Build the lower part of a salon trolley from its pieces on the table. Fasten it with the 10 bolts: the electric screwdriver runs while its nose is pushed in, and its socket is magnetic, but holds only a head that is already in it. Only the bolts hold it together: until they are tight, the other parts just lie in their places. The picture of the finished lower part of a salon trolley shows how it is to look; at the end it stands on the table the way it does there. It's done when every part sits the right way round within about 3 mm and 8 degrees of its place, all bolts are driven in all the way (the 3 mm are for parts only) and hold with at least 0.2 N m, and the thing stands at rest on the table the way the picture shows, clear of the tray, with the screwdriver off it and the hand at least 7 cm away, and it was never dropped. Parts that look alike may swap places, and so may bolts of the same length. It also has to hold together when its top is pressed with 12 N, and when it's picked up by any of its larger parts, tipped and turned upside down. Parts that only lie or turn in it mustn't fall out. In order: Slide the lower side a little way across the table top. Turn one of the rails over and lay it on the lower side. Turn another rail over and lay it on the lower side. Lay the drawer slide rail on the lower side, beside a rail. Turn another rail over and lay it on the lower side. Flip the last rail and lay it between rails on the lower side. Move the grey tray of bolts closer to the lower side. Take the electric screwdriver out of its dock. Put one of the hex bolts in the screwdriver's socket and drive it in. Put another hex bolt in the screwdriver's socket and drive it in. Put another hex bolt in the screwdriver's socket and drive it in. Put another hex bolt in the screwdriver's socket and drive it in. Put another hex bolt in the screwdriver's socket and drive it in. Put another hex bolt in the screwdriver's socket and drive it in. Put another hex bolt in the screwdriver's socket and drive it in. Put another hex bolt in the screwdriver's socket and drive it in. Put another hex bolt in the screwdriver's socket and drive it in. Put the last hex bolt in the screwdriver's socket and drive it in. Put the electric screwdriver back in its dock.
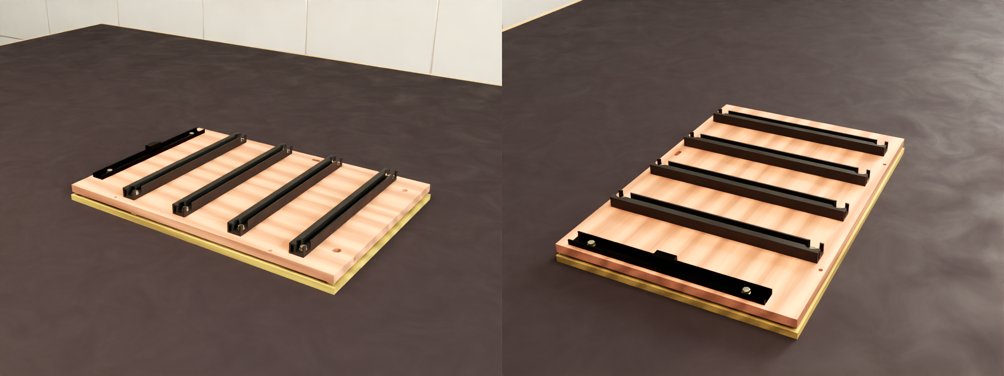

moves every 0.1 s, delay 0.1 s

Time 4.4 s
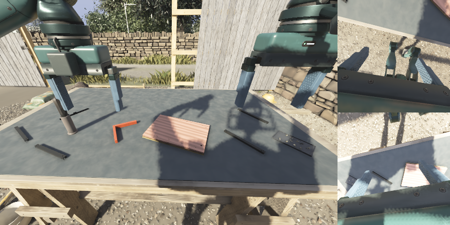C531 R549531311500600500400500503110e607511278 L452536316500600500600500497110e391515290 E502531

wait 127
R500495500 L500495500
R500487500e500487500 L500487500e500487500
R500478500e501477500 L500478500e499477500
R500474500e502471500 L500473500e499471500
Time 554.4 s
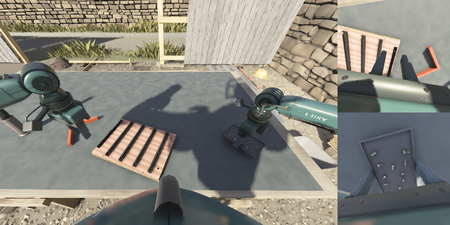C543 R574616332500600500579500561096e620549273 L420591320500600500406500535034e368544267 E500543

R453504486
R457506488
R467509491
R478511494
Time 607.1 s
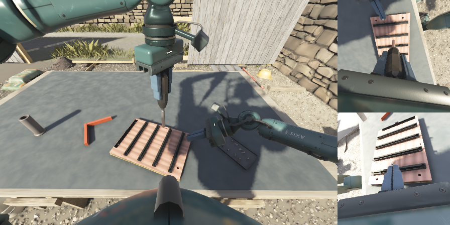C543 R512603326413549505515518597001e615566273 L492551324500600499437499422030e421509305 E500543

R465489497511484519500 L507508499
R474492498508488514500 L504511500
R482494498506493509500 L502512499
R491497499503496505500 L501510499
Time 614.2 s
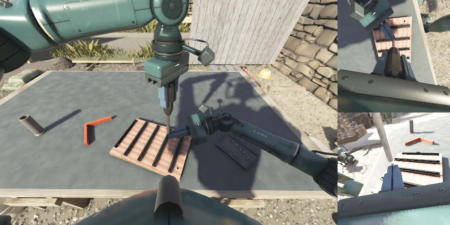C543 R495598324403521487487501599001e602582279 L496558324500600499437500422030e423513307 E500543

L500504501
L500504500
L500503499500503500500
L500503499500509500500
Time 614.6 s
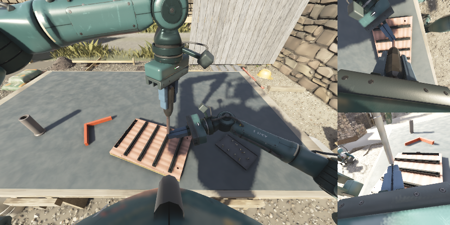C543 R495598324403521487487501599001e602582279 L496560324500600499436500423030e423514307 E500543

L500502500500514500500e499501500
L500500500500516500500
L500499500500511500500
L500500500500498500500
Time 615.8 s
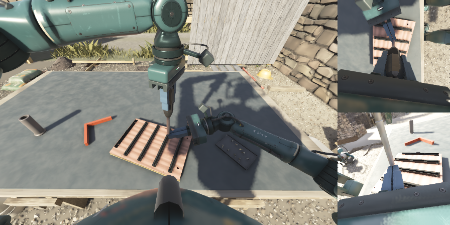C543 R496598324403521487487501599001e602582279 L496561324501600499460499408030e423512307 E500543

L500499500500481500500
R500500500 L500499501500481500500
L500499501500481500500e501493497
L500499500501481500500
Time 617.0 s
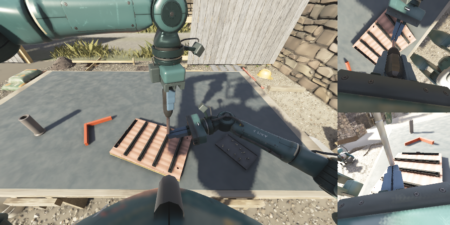C543 R496598324403521487487501599001e602582279 L496561325501600500523500403030e423508305 E500543

L500500500500503500500
L500500500
hold
hold
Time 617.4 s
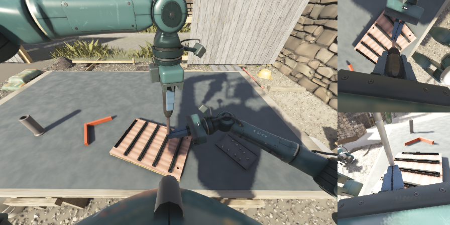C543 R495598324403521487487501599001e602582279 L496561325501600500520500402030e423508305 E500543

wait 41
R500500500500500500514
R500500500500500500508
hold
hold
hold
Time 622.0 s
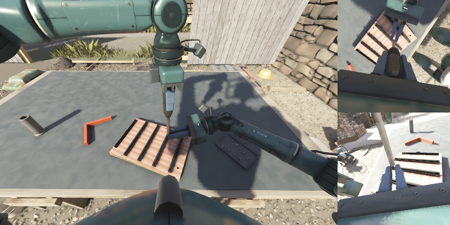C543 R495598324403521487487501599009e602582279 L496561325501600500520500402030e423508305 E500543

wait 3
R502500500
R506499501 L500498500
R513499501501500498507 L500497500
R521501502502499494500 L499496501
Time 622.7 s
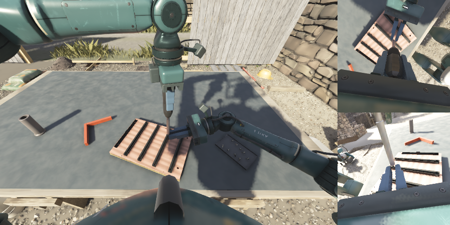C543 R496598325403521487487501599009e602581279 L496561325501600500520500402030e423508305 E500543

R529503501504497489500 L496498504
R536507501506495483500 L489501509
R542510500508494477500e519467502 L481505516
R544513500509493473500 L473508523
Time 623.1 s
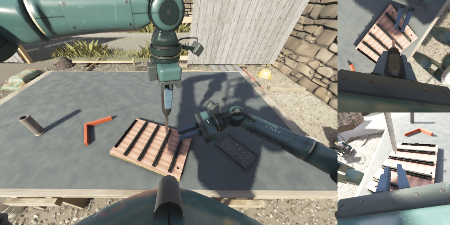C543 R508599325408536485483497598016e608574278 L494560327501600500521500402030e421509305 E500543

R546513500510492472500 L468511529
R547513501510492472500 L465513532e481510498
R548513501509493472500 L464513531
R548512501509493471500 L464512531
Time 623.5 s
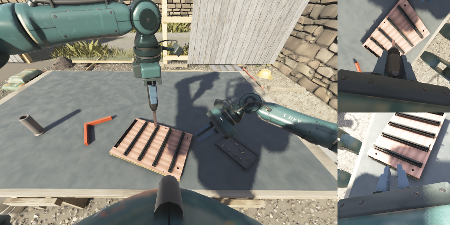C543 R527604325431570484471493595016e615562278 L481565338501600500520499402030e414513304 E500543

R549512501510492471500 L463513532
R548511502510492472500 L464513532
R547511502509493473500 L464513532e491509499
R544511502508494474500 L466515530
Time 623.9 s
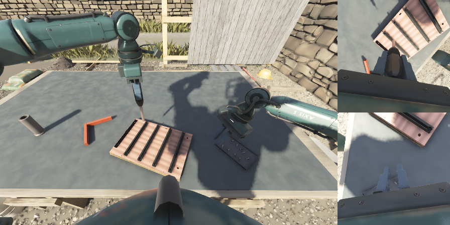C543 R547609326466594490458494591016e617555277 L466571351501600500520499402030e407519304 E500543

R536512501507494478500 L471516526
R526514501505496485500 L479518520
R516514501503498491500 L487517513
R507512500 L494516506
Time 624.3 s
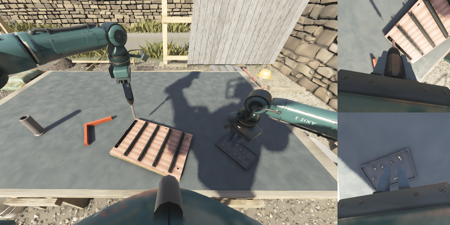C543 R562615326496600499450499587016e618553276 L454578362501600499520499402030e406524304 E500543

R502507500 L498512501
R500503500 L500507499
L500502499
hold
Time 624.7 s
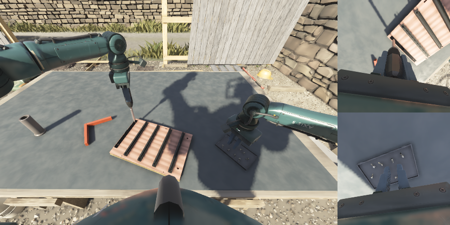C543 R564618326500600500450500586016e618554275 L452584363501600500520500402030e405527305 E500543

L500499500
hold
hold
hold
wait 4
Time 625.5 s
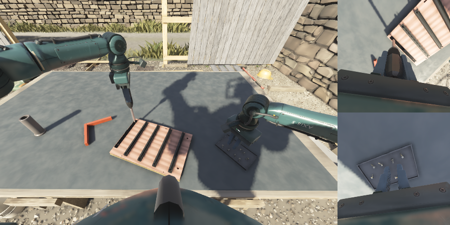C543 R564618326500600500450500586016e618554275 L452584363501600500520500402030e405527305 E500543

hold
hold
hold
hold
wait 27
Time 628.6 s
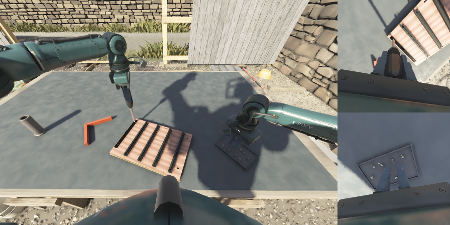C543 R564618326500600500450500586016e618554275 L452584363501600500520500402030e405527305 E500543

hold
hold
hold
hold
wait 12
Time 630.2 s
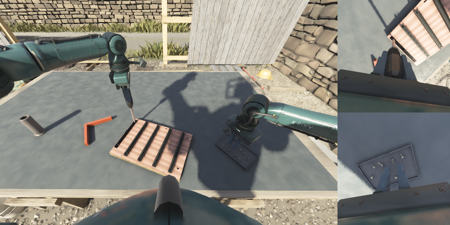C543 R564618326500600500450500586016e618554275 L452584363501600500520500402030e405527305 E500543

hold
hold
hold
hold
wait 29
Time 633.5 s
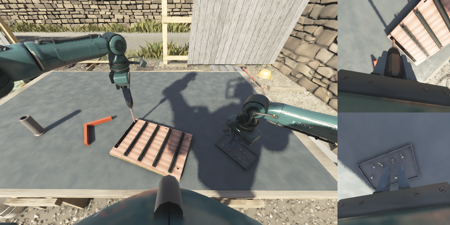C543 R564618326500600500450500586016e618554275 L452584363501600500520500402030e405527305 E500543

hold
hold
hold
hold
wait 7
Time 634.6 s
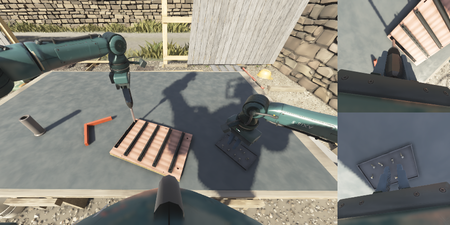C543 R564618326500600500450500586016e618554275 L452584363501600500520500402030e405527305 E500543

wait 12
R500502500500499500493 L500500500
R500507500500497500500 L500501500
R500512500 L500502500
R500512500 L500503500
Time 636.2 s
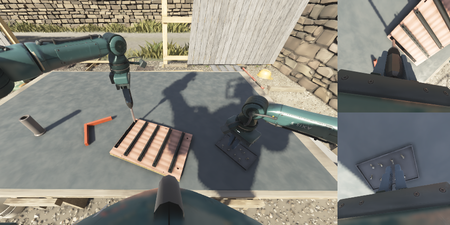C543 R564620326500600499448500585008e618555276 L452584363501600500520500402030e405527305 E500543

R500510499 L500503500
R500508499 L500503500
R500507500
R500505500
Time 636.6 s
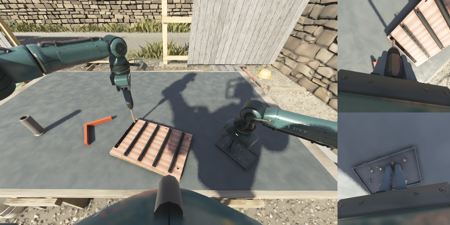C543 R564624326500600499447500585008e618556276 L452586363501600500520500402030e405528305 E500543

hold
R500501500
R500501500500500500492
hold
hold
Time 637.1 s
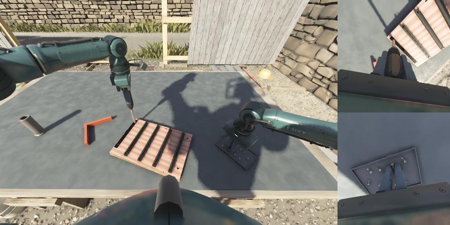C543 R564625327500600500447500585002e617557276 L452586363501600500520500402030e405528305 E500543

hold
hold
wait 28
R500500499
R500496499 L500500499
